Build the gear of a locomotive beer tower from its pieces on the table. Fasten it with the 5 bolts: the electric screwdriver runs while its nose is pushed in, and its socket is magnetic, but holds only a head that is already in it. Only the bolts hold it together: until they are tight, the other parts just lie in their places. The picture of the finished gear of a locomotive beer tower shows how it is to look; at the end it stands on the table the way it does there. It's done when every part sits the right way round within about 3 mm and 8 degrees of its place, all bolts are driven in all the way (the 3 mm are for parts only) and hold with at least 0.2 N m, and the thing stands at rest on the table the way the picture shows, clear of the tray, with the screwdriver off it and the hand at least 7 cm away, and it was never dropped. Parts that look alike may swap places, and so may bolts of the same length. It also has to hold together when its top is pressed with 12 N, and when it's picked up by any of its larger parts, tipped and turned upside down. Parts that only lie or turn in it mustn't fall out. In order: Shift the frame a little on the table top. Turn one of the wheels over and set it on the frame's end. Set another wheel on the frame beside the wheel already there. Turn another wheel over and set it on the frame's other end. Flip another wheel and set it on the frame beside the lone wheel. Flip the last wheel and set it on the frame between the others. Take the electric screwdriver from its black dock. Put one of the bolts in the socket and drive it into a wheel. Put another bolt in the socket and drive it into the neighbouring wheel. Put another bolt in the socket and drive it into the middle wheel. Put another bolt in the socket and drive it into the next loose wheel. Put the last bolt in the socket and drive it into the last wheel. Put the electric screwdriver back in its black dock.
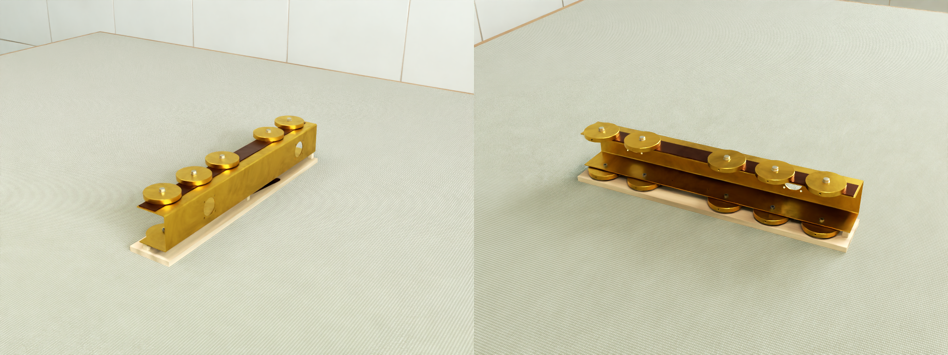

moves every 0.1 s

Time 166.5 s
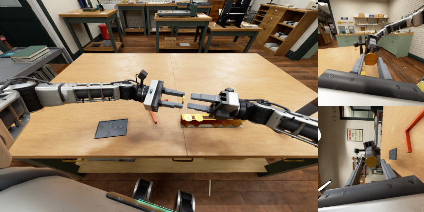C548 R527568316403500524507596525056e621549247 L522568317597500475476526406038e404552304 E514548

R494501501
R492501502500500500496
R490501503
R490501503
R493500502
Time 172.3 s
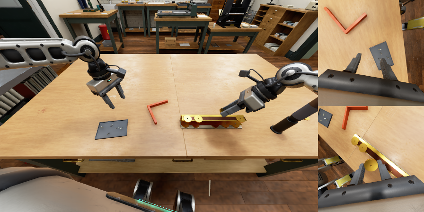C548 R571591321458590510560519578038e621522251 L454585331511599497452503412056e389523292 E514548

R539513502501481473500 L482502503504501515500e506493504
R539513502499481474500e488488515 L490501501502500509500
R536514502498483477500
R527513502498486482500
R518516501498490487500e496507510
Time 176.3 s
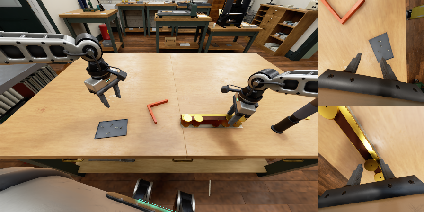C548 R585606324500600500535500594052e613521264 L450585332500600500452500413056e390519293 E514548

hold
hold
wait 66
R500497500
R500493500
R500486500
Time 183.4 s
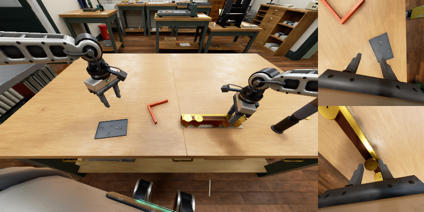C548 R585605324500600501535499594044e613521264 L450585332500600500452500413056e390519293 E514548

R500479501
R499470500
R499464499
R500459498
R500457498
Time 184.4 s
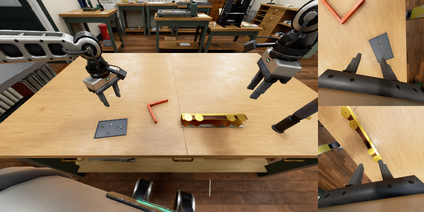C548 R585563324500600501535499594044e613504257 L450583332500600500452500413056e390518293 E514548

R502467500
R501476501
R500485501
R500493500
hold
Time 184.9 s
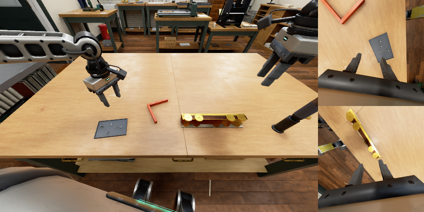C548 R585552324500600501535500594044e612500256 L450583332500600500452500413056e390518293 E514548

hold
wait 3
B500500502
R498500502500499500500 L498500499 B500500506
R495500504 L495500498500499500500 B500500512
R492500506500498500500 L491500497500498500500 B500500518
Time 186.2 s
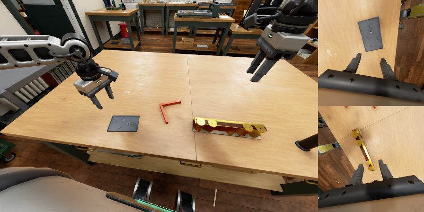C548 R578552329500600500529500596044e608500260 L443583328500600500457500410056e386521289 E514548

R490500507500498500500 L491500496500497500500 B500500552
R491500506500497500500 L491500496500498500500 B500500556
R491500506 L491500495500498500500 B500500561
R491500506500498500500 L492500495500498500500 B500500565
R492500506500498500500 L492500495500498500500 B500500569
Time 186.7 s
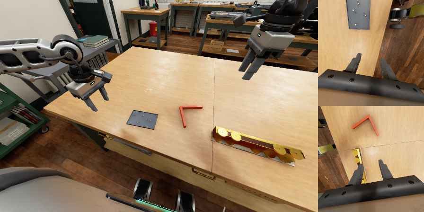C548 R574552332500600500525500597044e604499263 L439584326500600500460500408056e384524285 E514548

R493500505500498500500 L493500496500498500500 B500500573
R493500504501498500500 L493500497500498500500 B500500576
R493500504501498500500 L494500497499498500500 B500500579
R494500504 L495499497 B500500581
R495500503500499500500 L495500497500499501500 B500500583
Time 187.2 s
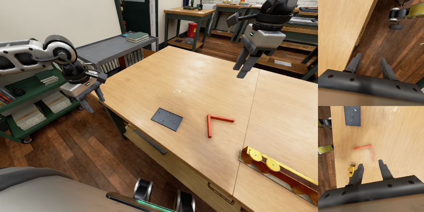C548 R570552335500600500522500598044e602499266 L436584324500600500463500407056e382525282 E514548

R496500502500499500500 L496500497500499501500 B500500585
R496500502500499500500 L497500498500499500500 B500500586
R497500502500499500500 L498500498500499500500 B500500587
R498500501 B500500587
L499500499 B500500587
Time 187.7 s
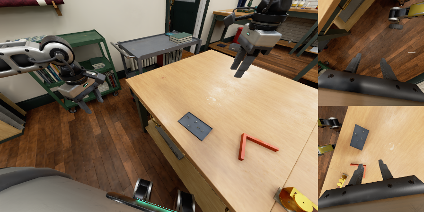C548 R569552336500600500520500598044e601499267 L434584323500600500465500406056e381526281 E514548

B500500586
L500500500 B500500585
R502500499 L501500501 B500500584
R503500499 L502500502 B500500582
R503499498500501500500 L503500502500501500500 B500500579
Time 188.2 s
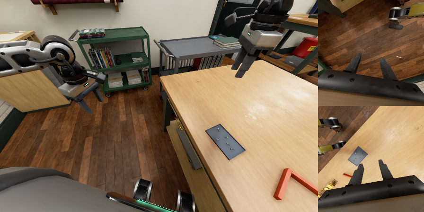C548 R569552335500600500521500598044e601500267 L435584324500600500465500406056e381526281 E514548

R504500497 L504500502 B500500576
R505500497500501500500 L504500502500501500500 B500500574
R505500497501501500500 L505500502500501500500 B500500571
R505500497501502500500 L505500503500502500500 B500500567
R507500496500502500500 L506500504 B500500562
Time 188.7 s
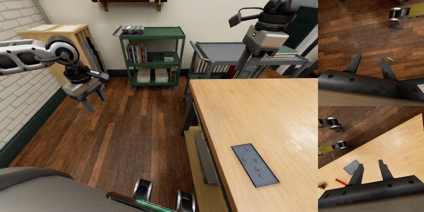C548 R572552334500600501523500597044e603499266 L437584325500600500462500407056e382525283 E514548

R508500495500502500500 L507500504500502500500 B500500557
R508500494500502500500 L508500504500502500500 B500500553
R508500494500502500500 L508500504500502500500 B500500548
R508500494500502500500 L508500504500502500500 B500500543
R509500494500502500500 L509500505500502500500 B500500537
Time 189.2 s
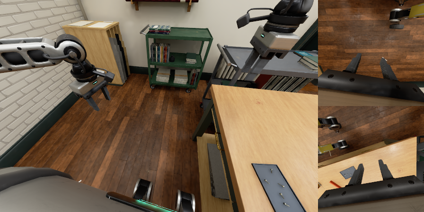C548 R576552331500600500527500596044e606500263 L441584327500600500459500409056e384523286 E514548

R510500493500503500500 L510499505500503500500 B500500531
R510500493500503500500 L510499505500503500500 B500500526
R510500492500503500500 L510500505500503500500 B500500520
R510500492500502500500 L510500505500502500500 B500500514
R511500492500502500500e506498490 L511500505500503500500 B500500507
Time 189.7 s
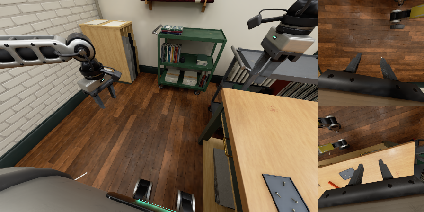C548 R582552327500600500531500595044e609500260 L447584330500600500454500411056e387521290 E514548

R511500492500503500500 L511500505500503500500e508493509
R509500493500503500500 L509500504500502500500
R506500495 L506499503500502500500
R503500497500501500500 L503500502
R502500499 L502500501
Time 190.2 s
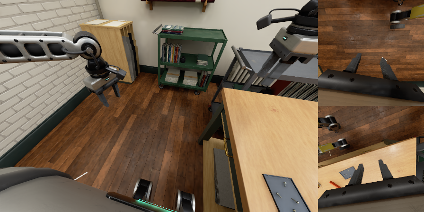C548 R585552324500600500535500594044e611500256 L450583332500600500451499413056e390518293 E514548

R501500500 L501500500
hold
hold
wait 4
B495500499
R501500499 L501500500 B485500498
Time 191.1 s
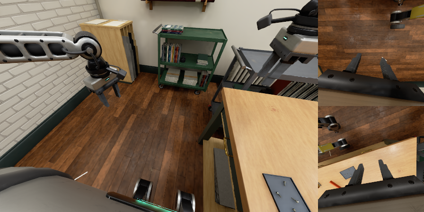C548 R585552324500600500535500594044e611500257 L450584331500600499451499413056e390518293 E514548

R502499497 L502499500 B473500496
R502498496500501500500 L502499500500501500500 B461500494
R503499497 L503499500 B451500493
R503500497 L503500500 B443501492
R502499497501501500500 L502500500 B437501491
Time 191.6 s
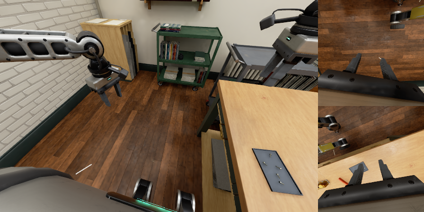C548 R587552323500600500536500593044e613500259 L452583332500600499450499413056e392518297 E514548

R501499498 L502500500501501500500 B435501490
R501500498 B435500490
B438500491
B443500492
R499500501 L499500500 B450501492
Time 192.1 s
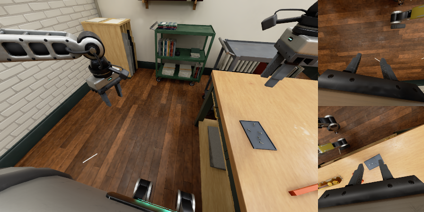C548 R587551322500600501536499593044e613500258 L452583332500600500450500414056e392518297 E514548

R498500502 L498500501 B459501493
R498501503 L498500501499499500500 B470500495
R498501504499499500500 L497501500 B482500498
R498501504 L498501499 B493500499
R498501503500499500500 L498501500 B500500496
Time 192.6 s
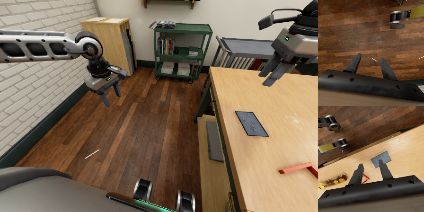C548 R586551323500600500535500593044e612500256 L451583332500600499450499413056e391518294 E514548

R502500499500500500500 L502501502 B501500489
R507500494500502500500 L508500503500501500500 B500500481
R510499491500503500500 L512499504500503500500 B500500474
R512500490500503500500 L513500505500503500500 B500500467
R512501490500503500500 L512501505500503500500 B499500460
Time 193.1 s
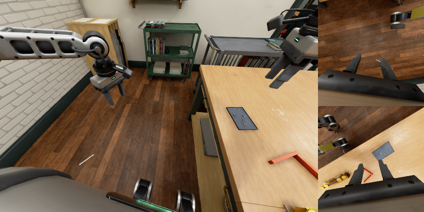C548 R590552320500600500539499592044e614501254 L456584334500600499448499415056e393517295 E514548

R511500489500503500500 L512500504500503500500 B499500454
R510499489500503500500 L512499504501503500500 B500500448
R510500491500503500500 L512500504501503500500 B500500443
R509501492500503500500 L511500504500503500500 B500500437
R509500491500503500500 L510499503500503500500 B500500433
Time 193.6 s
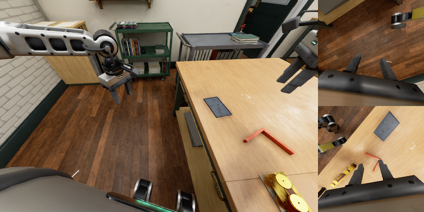C548 R595552315500600501544499590044e617502250 L462583336500600500443499418056e397516299 E514548

R508500491500502500500 L510500503500503500500 B500500428
R507500492500502500500 L509500502 B500500425
R506499493500502500500 L508500502500502500500 B500500421
R505500494 L507500502 B500500419
R504500495499501500500 L506500501500501500500 B500500417
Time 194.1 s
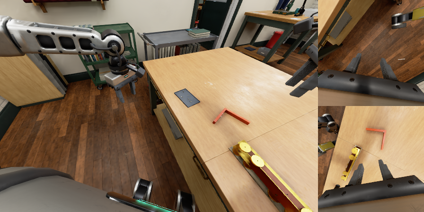C548 R599552311500600501547499588044e619504246 L466583337499600499440499420056e401516302 E514548

R503500496 L504500501500501500500 B500500416
R503500497500501500500 L503500501 B500500414
R502500498 L502500500 B500500414
R501500499500501500500 L501500500 B500500415
B500500416
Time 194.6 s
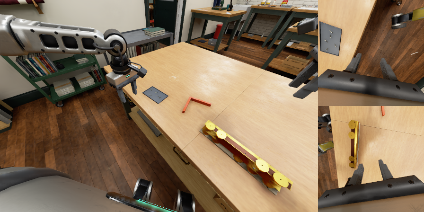C548 R600552310500600500548500588044e620504245 L467583337499600499439499421056e402515303 E514548

R498500501 L498500500 B500500418
R498500503500499500500 L497500499 B500500420
R497499504 L496500499 B500500423
R496499504500499500500 L495500499500499499500 B500500427
R495500505500498500500 L494500498500498499500 B500500431
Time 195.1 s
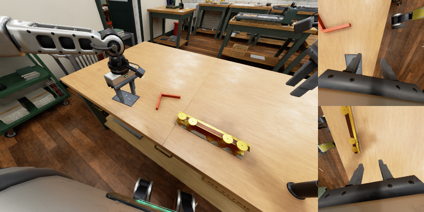C548 R598551311500600501547500588044e620504245 L465583337500600499440499420056e401516302 E514548

R494500506 L493500498501498500500 B500500435
R494500506500498499500 L492500498 B500500440
R493500507500498499500 L492500497500498500500 B500500446
R492500508500498500500e494494508 L490500497500497500500 B500500452
R491500509500497500500 L489500497500497500500 B500500458
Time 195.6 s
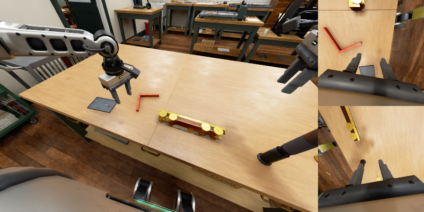C548 R595552315500600500544500590044e618502248 L461583335500600500443500418056e398516300 E514548

R491500509500497500500 L489500497500497500500 B500500464
R490500510500497500500 L489500496500497500500 B500500471
R490500510500497500500 L488500496500497500500 B500500478
R489500510500497500500 L487500496500497500500e491499490 B500500485
R489500510500497500500 L487500495500497500500 B500500492
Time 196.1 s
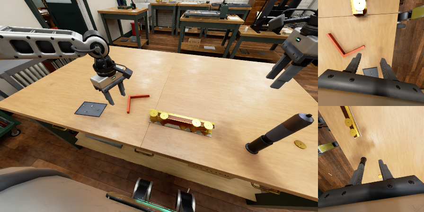C548 R589551320500600501538499592044e614500252 L455583333500600500448500415056e394517297 E514548

R489500510500497500500 L488499495500497500500
R489500509500497500500 L489500496500497500500
R492500506 L492500497
R496500503500499500500 L495500498500499500500
L498500499
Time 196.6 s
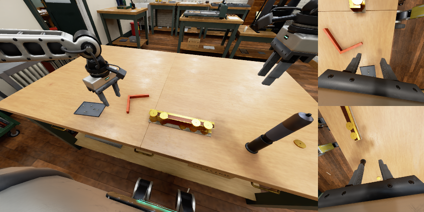C548 R585551324500600500535500594044e611500256 L450583332500600500451500413056e390518293 E514548

hold
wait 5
E496500
E479500
E457500
E443500
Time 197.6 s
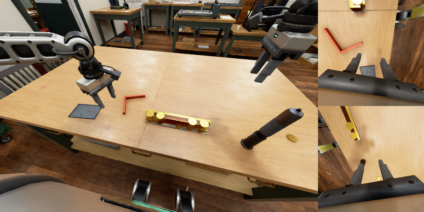C548 R579551329500600500528500596044e609500264 L443583328500600500457500410056e386518285 E510548

E450500
hold
hold
hold
hold
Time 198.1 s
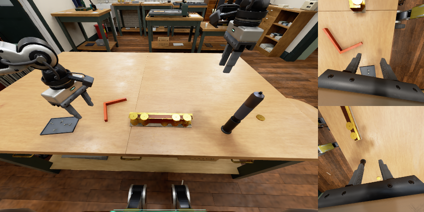C548 R560551342500600500511500599044e602500283 L427583317500600500474500404056e378518265 E500548

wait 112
R501501500
R505503500
R511507499500501500505
R519513499500503500500
R527519498500504500500
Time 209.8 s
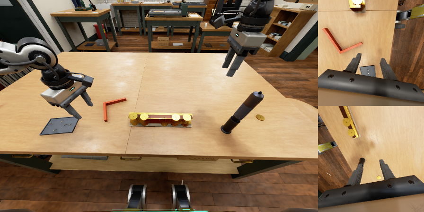C548 R566555341500600500514500599049e605502281 L427583317500600500474500404056e378518265 E500548

R535523497500505500500
R540526495500506500500
R540526495500506500500
R539527496500506500504
R540527496500506500500e514512485
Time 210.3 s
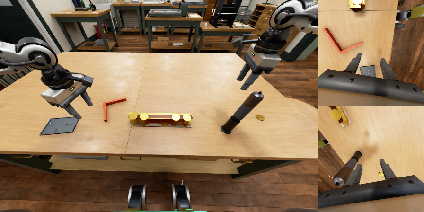C548 R587569339500600500524500597053e615510273 L427583317500600500474500404056e378518265 E500548

R542527496500506500500
R541527496500506500500
R541527496500506500500
R541527496500506499500
R542526497500506499504
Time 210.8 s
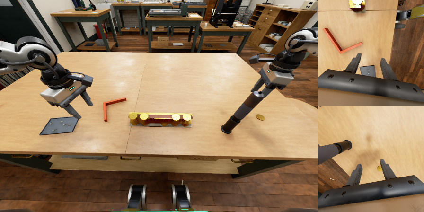C548 R609583337500600500535500594053e621517267 L427582317500600500474500404056e378518265 E500548

R541526498500505500500
R541527497500505500500
R539527497500506500500
R537527497501506500500
R531528498501504499500
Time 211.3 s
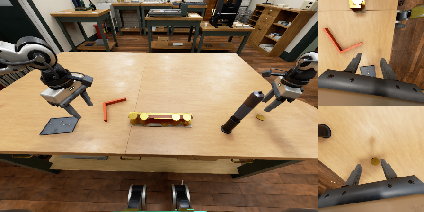C548 R630598335500600500544500590057e622524266 L427582317500600500474500404056e378518264 E500548

R524530498500503499500
R514528499
R507525499
R502519500
R500512500
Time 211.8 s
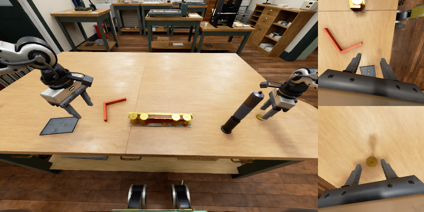C548 R635611334500600500546500589057e621529269 L427582317500600500474500404056e378518265 E500548

R500505500
hold
hold
hold
R500500500
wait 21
R501502500
R502504500500501500503
R503508499
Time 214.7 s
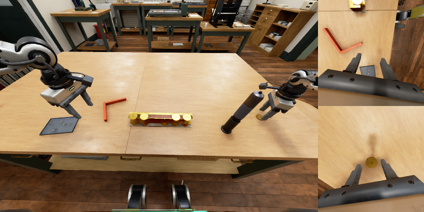C548 R636612334500600500546500589060e621530269 L427582317500600500474500404056e378518265 E500548

R504510499500500500493
R503511499
R501511500
R501508500
R500505500
